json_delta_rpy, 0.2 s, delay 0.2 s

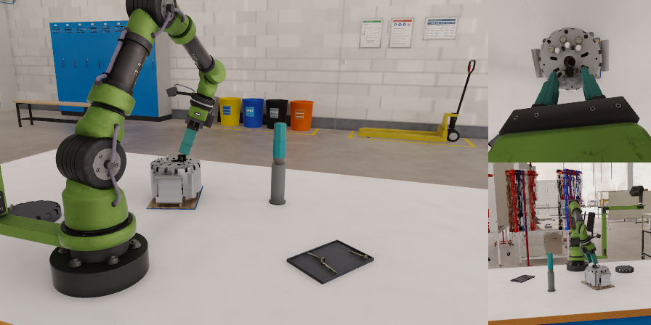R 411 36 148, -14 33 -94, 92 39 0, 44. Camera -504 -452 383, 91 31 -26, 33 -94 1

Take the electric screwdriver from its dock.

{"arm": {"position": {"x": -1.4, "y": 3.5, "z": 4.1}, "rotation": {"roll": -2.3, "pitch": -1.0, "yaw": 1.9}}}
